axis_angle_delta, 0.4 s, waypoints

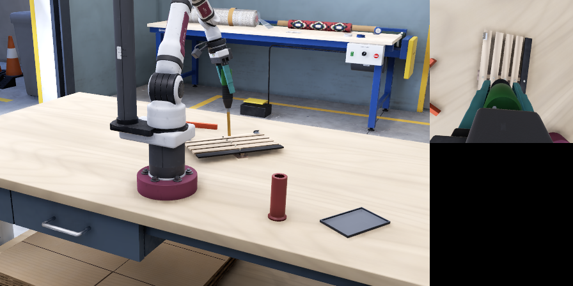R 431 13 201, 7 -29 -95, -64 -75 18, 37. Camera -1171 -719 600, 85 42 -32, 44 -90 2

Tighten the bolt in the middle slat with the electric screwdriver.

position: -3.1 -3.4 0.1; rotation: 0.75 -0.66 -0.03 9.5; gripper: 0.0
